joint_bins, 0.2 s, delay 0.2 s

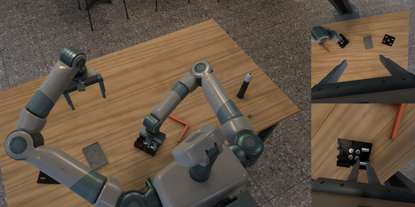R joints 88 14 -110 122 77 -74 -14, 410 2 53, 0 0 -100, -82 -58 0, 25. L joints 108 40 -73 98 -71 115 -116, 560 236 448, 0 0 -100, 0 100 0, 128. Torso joints 686. Base. Camera -162 278 1403, 50 -26 -83, -45 -90 1

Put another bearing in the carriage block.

128 128 128 128 128 128 128 2 128 128 128 128 128 128 128 255 128 128 128 128
